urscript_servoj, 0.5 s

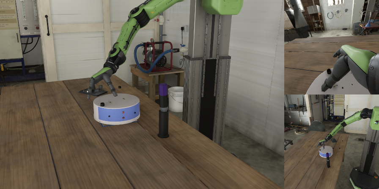R joints -22 58 62 -11 134, 361 -681 137, 64 8 -77, 13 -99 1, 72, tips 15 -13 123, 15 105 124, 7 44 74, -10 40 66. Torso joints 838. Base. Camera 1520 -713 508, -94 17 -31, 18 98 -1
servoj([-0.3925, 1.0122, 1.0761, -0.1854, 2.3339])
rq_move(64)
set_thumb([0.015, -0.013, 0.123])
set_index([0.015, 0.105, 0.124])
set_middle([0.007, 0.044, 0.074])
set_ring([-0.010, 0.040, 0.066])
set_torso([0.838])
set_base([0.000, 0.000, 0.0000])

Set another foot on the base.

servoj([-0.6363, 1.1333, 1.3446, -0.4894, 2.5125])
rq_move(188)
set_thumb([0.016, 0.021, 0.127])
set_index([0.016, 0.076, 0.129])
set_middle([0.007, 0.044, 0.071])
set_ring([-0.010, 0.040, 0.062])
set_base([0.000, 0.000, -0.0003])
